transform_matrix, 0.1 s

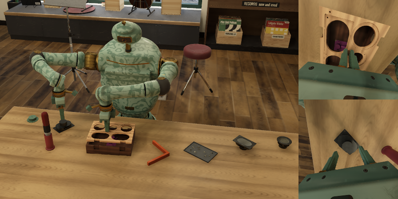R 468 -315 92, 0 0 -100, 91 42 0, 64. L 566 -26 97, -1 0 -100, -100 -9 1, 7. Base. Camera 1924 413 1089, -85 -14 -50, -17 99 1
right matrix: -0.418 0.908 0.000 0.468 0.908 0.418 -0.003 -0.315 -0.003 -0.002 -1.000 0.092; gripper: 0.064
left matrix: 0.086 -0.996 -0.009 0.566 -0.996 -0.086 0.002 -0.026 -0.003 0.009 -1.000 0.097; gripper: 0.007
base: 0.000 0.000 0.000

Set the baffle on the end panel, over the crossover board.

right matrix: -0.418 0.908 0.000 0.468 0.908 0.418 -0.003 -0.315 -0.003 -0.001 -1.000 0.092
left matrix: 0.078 -0.997 -0.004 0.575 -0.997 -0.078 0.007 -0.026 -0.007 0.003 -1.000 0.085; gripper: 0.000
